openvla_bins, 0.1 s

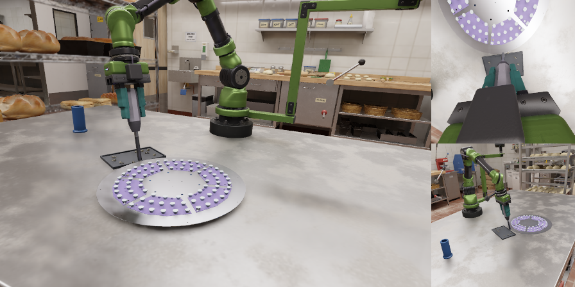R -207 -76 643, 9 98 16, -73 18 -66, 30. Camera 263, 5 -95 -30

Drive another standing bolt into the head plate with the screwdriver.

127 128 128 128 128 128 0
